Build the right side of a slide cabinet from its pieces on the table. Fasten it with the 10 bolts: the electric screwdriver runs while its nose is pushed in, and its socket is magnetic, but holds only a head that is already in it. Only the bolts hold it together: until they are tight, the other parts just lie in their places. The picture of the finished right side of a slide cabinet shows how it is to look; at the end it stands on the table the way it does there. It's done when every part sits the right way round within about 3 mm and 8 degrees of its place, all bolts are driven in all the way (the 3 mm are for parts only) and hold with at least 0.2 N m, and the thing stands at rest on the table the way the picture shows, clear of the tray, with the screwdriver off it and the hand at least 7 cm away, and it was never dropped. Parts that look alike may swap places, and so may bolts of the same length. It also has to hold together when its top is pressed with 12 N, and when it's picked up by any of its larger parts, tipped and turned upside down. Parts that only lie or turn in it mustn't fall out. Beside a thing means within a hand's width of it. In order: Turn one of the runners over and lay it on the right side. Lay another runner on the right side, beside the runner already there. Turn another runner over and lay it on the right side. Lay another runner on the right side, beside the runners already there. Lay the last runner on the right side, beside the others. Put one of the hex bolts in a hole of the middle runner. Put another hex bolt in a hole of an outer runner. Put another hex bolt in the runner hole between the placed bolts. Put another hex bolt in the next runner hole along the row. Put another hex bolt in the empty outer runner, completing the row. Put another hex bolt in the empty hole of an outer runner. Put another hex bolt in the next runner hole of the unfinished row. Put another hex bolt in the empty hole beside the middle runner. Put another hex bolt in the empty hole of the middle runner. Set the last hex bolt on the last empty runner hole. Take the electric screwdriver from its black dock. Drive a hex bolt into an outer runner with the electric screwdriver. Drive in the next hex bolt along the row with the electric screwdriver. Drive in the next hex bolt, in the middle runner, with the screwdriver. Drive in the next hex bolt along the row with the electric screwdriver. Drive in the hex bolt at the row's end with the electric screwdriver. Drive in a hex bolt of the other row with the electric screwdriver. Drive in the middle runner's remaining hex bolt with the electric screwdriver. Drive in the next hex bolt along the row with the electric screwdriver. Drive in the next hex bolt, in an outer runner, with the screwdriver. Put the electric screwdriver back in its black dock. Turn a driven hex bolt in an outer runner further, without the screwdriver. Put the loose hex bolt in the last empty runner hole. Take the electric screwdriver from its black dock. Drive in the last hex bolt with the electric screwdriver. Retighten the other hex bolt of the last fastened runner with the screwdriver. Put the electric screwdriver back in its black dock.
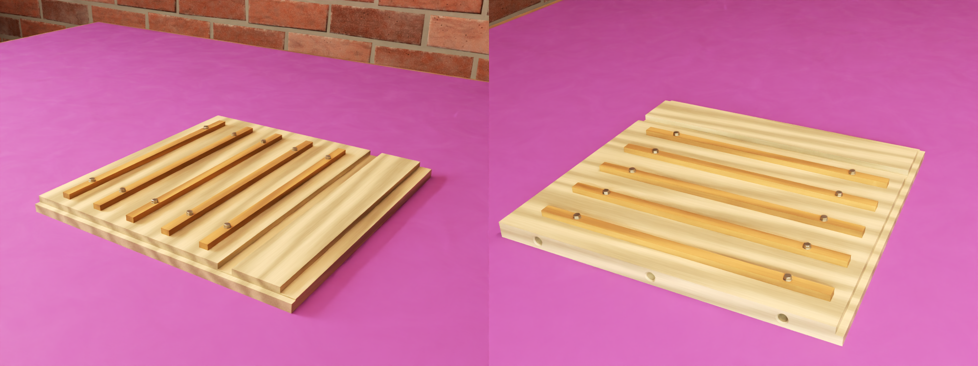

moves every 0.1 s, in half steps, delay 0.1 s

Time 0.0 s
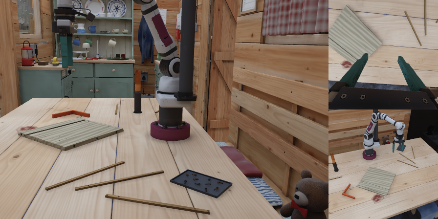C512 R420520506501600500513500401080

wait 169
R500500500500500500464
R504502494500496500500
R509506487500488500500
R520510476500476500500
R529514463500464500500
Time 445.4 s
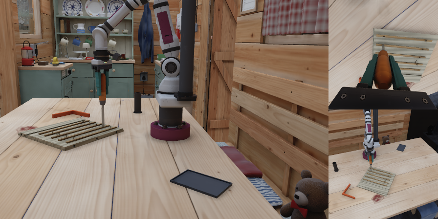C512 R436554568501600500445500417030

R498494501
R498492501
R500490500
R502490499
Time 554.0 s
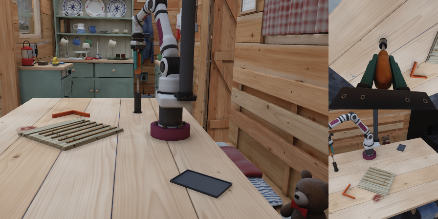C512 R466536660501600499444500417030

R502556499
R500554500
R498550501
R500542500
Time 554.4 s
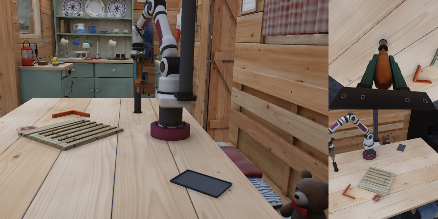C512 R466548660501600499444500417030

R502534499
R502522499
R500514500
R500508500
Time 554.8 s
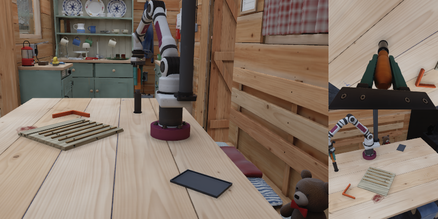C512 R466556660501600499444500417030

R500504500
hold
hold
hold
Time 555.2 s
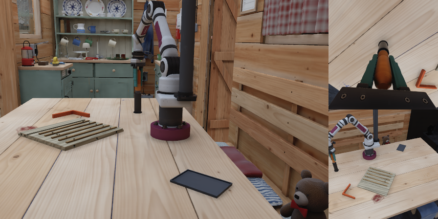C512 R466558660501600499444500417030

hold
R500500500500500500526
hold
hold
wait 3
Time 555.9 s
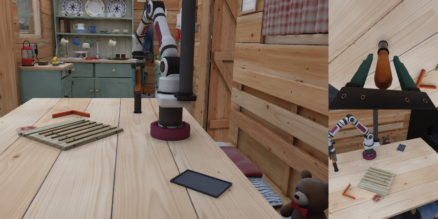C512 R466558660501600499444500417056

hold
R498490501
R498478501
R498458501
R500442500
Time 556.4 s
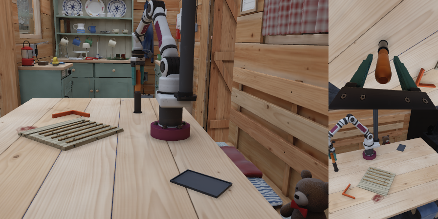C512 R466555660501600499444500417056

R497424499
R497416499
R499416498
R501428497
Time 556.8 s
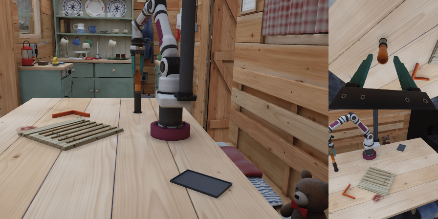C512 R465538660501600500444500417056

R502450499
R500468500
R500486500
hold
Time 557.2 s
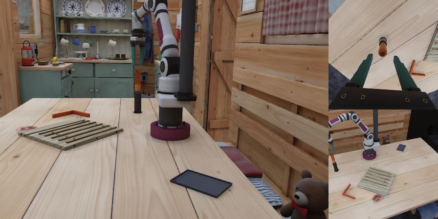C512 R465529660501600500444500417056

R500500500
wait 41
R499500498500500500468
R494500492502502499500
R487502482502506499500
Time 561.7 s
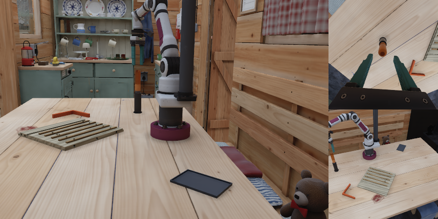C512 R465529660501600499444500417052

R475504465500512500500
R463506449500516500500
R453510436501522502500
R445512428501524502500
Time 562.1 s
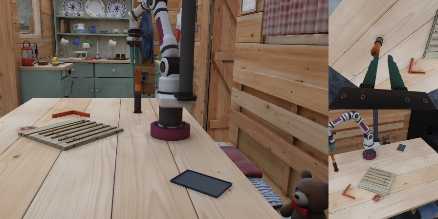C512 R461529653502600501438501421024

R443516423498526501500
R442520421498528501500
R442522421499528503500
R440524422499528503500
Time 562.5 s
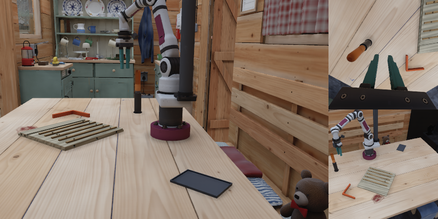C512 R449533638502600501425502434024

R442526421499528503500
R444528420496530502500
R445530424496530502500
R445534428496530502500
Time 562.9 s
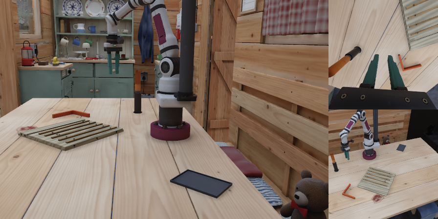C512 R437538621502600501413502451024

R446538426499530503500
R445538424499530503500
R445540424496528502500
R446542426496528502500
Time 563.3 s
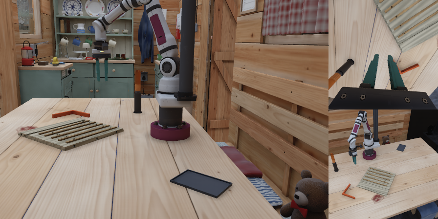C512 R426546606502600501404502471024

R446542426497530503500
R444542426499530503500
R443540429498530501500
R445540428498530501500
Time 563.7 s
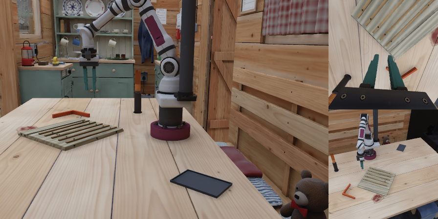C512 R415554590502600501400502492024

R443540427497530503500
R440540426497530503500
R441542428499528503500
R443544427499528503500
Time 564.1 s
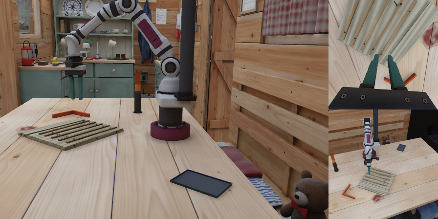C512 R404562575502600500401502513024

R444542425497530503500
R445542422497530503500
R445540424499530503500
R446540426499528503500
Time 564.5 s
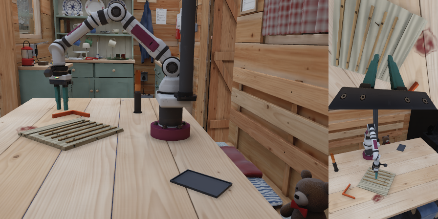C512 R392571560502600500406502534024

R452540434497526503500
R460540446497522503500
R472536462497514503500
R481530478499508503500
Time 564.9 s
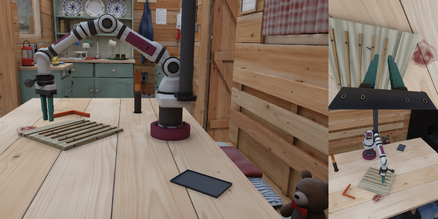C512 R383579546501600500414501551024

R491524489499504503500
R495516498
R498508501
hold
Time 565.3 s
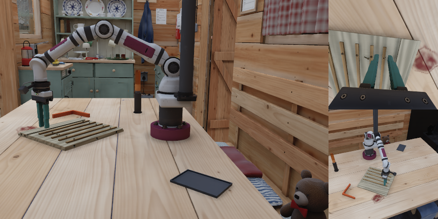C512 R381584543500600499416501554024

hold
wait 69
R500502500500500500496
R500504500
R500506500
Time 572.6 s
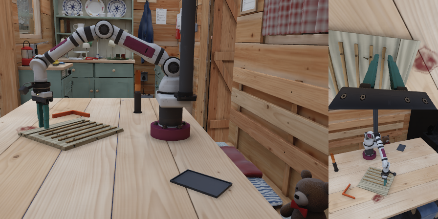C512 R380585543500600499416501554024

R499510503
R499514503
R501516502
R500516500
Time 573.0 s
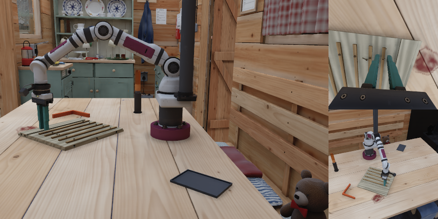C512 R380587544500600499416501554020

R500514500
R500510500
R500506500
hold
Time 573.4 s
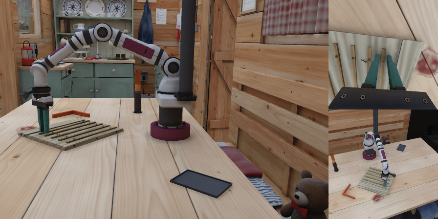C512 R380590544500600499416501554020

hold
R500500500500500500480
hold
hold
hold
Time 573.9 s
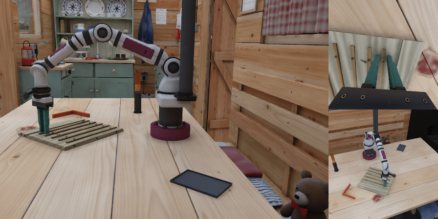C512 R380590544500600499416501554013

hold
hold
hold
hold
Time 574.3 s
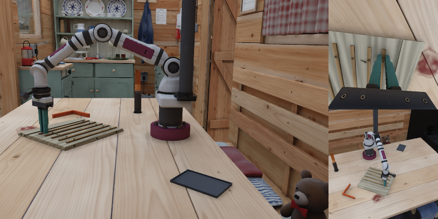C512 R380590544500600499416501554009

hold
hold
hold
hold
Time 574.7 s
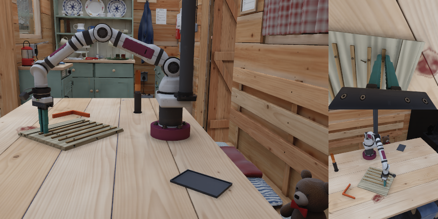C512 R380590544500600499416501554009

hold
hold
hold
hold
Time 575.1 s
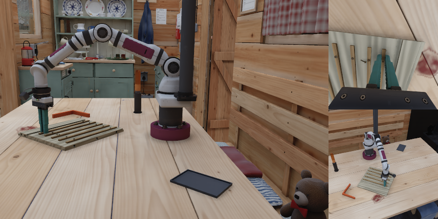C512 R380590544500600499416501554009

hold
hold
hold
hold
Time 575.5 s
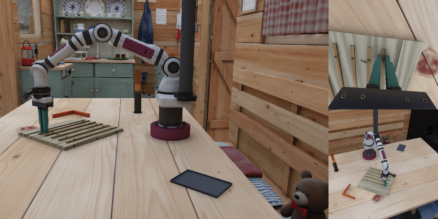C512 R380590544500600499416501554009

hold
hold
hold
hold
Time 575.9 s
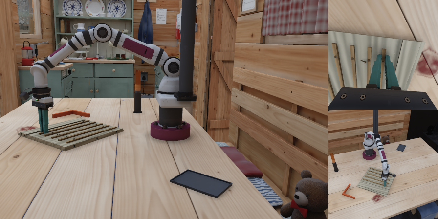C512 R380590544500600499416501554009

hold
hold
hold
hold
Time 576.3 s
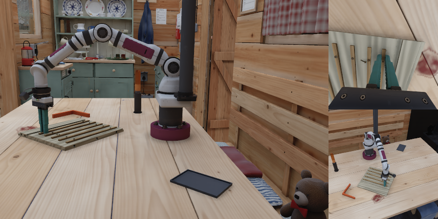C512 R380590544500600499416501554009

hold
hold
hold
hold
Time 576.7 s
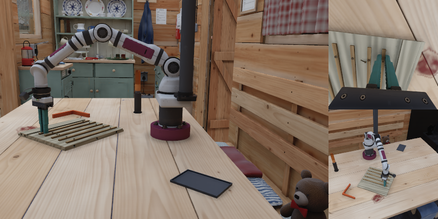C512 R380590544500600499416501554009

R500498500
hold
R500496500
hold
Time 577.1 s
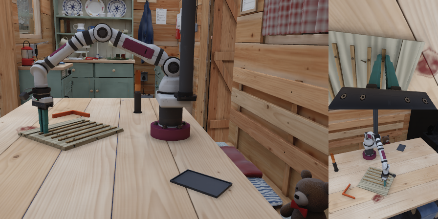C512 R380590544500600499416501554009

hold
hold
hold
hold
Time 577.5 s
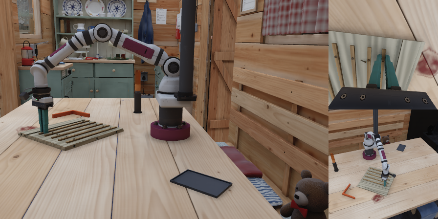C512 R380590544500600499416501554009

hold
hold
R498496501
hold
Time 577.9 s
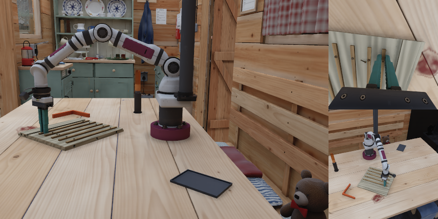C512 R380590544500600499416501554009

hold
R500496500
hold
hold
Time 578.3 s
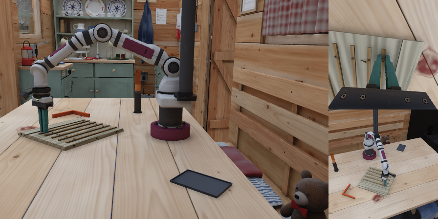C512 R380590544500600499416501554009

hold
hold
hold
hold
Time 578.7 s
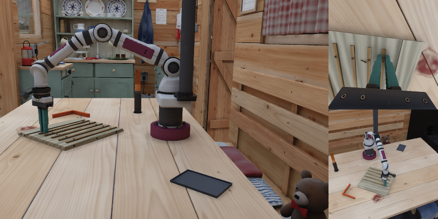C512 R380590544500600499416501554009

hold
hold
hold
hold
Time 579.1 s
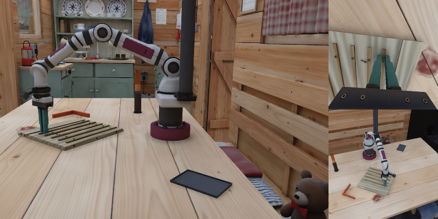C512 R380590544500600499416501554009

hold
hold
hold
hold
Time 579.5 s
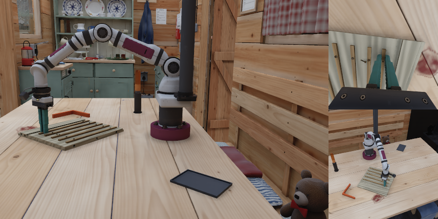C512 R380590544500600499416501554009

hold
hold
hold
hold
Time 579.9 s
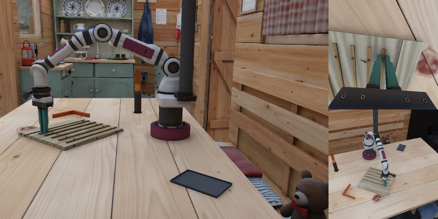C512 R380590544500600499416501554009

hold
hold
hold
hold
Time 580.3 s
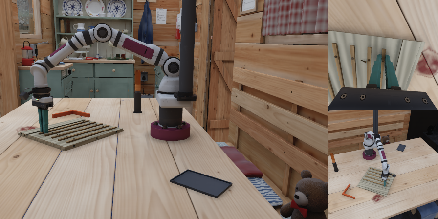C512 R380590544500600499416501554009

hold
hold
hold
hold
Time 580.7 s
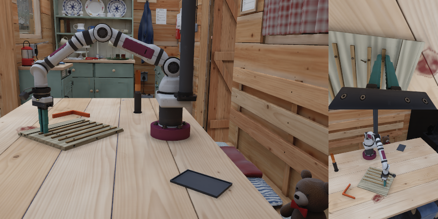C512 R380590544500600499416501554009

hold
hold
hold
hold
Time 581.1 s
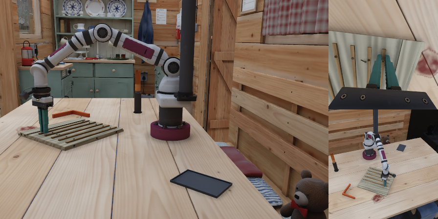C512 R380590544500600499416501554009

hold
hold
hold
hold
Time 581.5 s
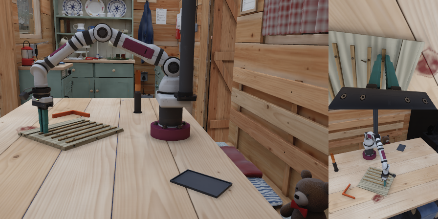C512 R380590544500600499416501554009

hold
hold
hold
hold
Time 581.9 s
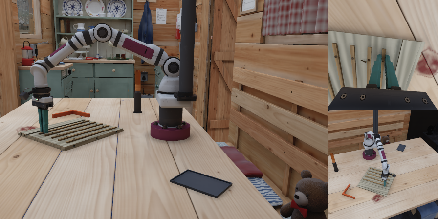C512 R380590544500600499416501554009

hold
hold
hold
hold
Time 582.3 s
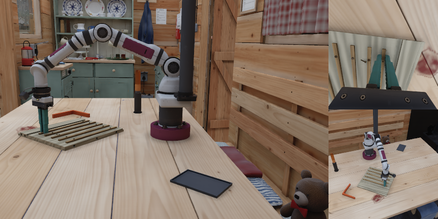C512 R380590544500600499416501554009

hold
hold
hold
hold
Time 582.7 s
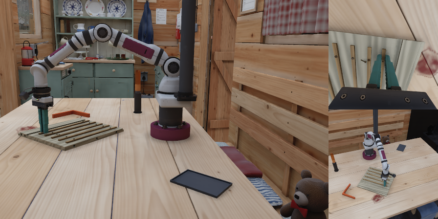C512 R380590544500600499416501554009

hold
R500498500
R499500498
hold
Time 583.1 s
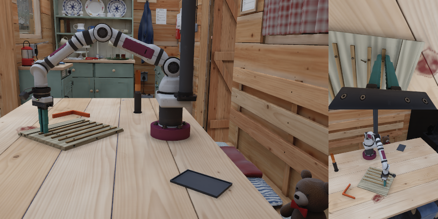C512 R380590544500600499416501554009

R499502498
hold
hold
hold
